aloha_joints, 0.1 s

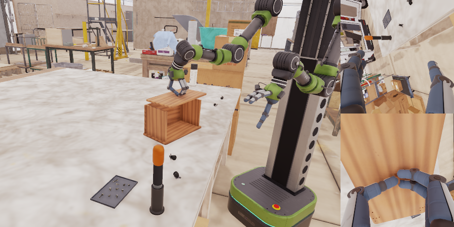R joints -4 41 60 -29 -93 -108, 709 -211 205, -6 17 -98, -30 94 17, 0, tips 0 -7 127, 12 9 131, -12 9 131. L joints 0 11 107 0 -104 0, 652 221 246, 80 0 -59, -59 0 -80, 126, tips 0 75 145, 12 -74 147, -12 -74 147. Torso joints 688. Base. Camera 1419 776 565, -52 -78 -35, -84 55 4
[0.003, 0.196, 1.867, 0.001, -1.822, -0.002, 1.00, 0.000, 0.075, 0.145, 0.012, -0.074, 0.147, -0.012, -0.074, 0.147, -0.063, 0.712, 1.052, -0.506, -1.620, -1.877, 0.00, 0.000, -0.007, 0.127, 0.012, 0.009, 0.131, -0.012, 0.009, 0.131, 0.688, 0.000, 0.000, 0.000]

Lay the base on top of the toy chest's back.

[0.002, 0.194, 1.870, 0.000, -1.822, -0.002, 1.00, 0.000, 0.075, 0.145, 0.012, -0.074, 0.147, -0.012, -0.074, 0.147, -0.062, 0.720, 0.993, -0.511, -1.581, -1.829, 0.00, 0.000, 0.004, 0.119, 0.012, -0.001, 0.125, -0.012, -0.001, 0.124, 0.688, 0.000, 0.000, 0.000]
